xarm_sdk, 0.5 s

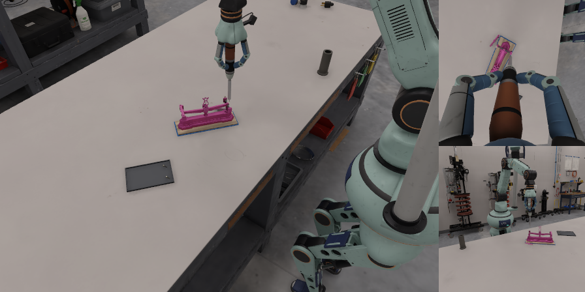R 500 45 263, 0 0 -100, -76 65 0, 23, tips 0 -25 144, 15 7 142, -15 7 143. Base. Camera -11 782 836, 41 -55 -73, -80 -60 -1
arm.set_servo_cartesian([500.2, 44.9, 263.3, -179.9, -0.1, -130.8])
arm.set_gripper_position(135)
arm.move_thumb(0.0, -25.0, 144.1)
arm.move_index(14.8, 7.4, 141.8)
arm.move_middle(-14.6, 7.1, 142.5)
base.move(0.0, 0.0, 0.0)

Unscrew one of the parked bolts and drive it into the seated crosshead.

arm.set_servo_cartesian([531.4, 91.7, 302.4, -179.0, 1.2, -129.4])
arm.set_gripper_position(45)
arm.move_thumb(-1.0, 3.0, 128.2)
arm.move_index(-2.2, -6.6, 128.8)
arm.move_middle(6.4, -13.8, 123.5)
base.move(0.0, 0.1, 0.0)
